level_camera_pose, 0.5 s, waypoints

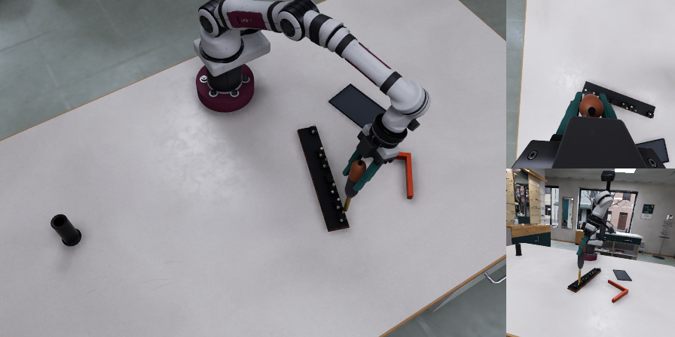R 211 978 551, -30 94 -16, -46 0 89, 32. Camera 1184, -1 86 51, 100 1 0
R553744388470594484454500589032

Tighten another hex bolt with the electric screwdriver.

R552746388470594484455500589000
